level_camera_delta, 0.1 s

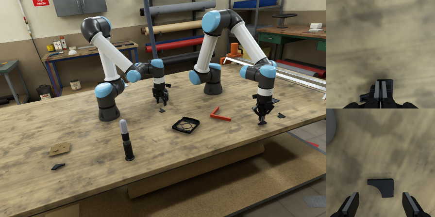R -70 616 1332, 0 100 0, 68 0 -74, 66. L 511 639 1060, 0 100 1, 98 0 18, 1. Camera 684, -4 45 89, 100 9 0

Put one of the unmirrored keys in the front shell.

R500500500 L479482501501504500499
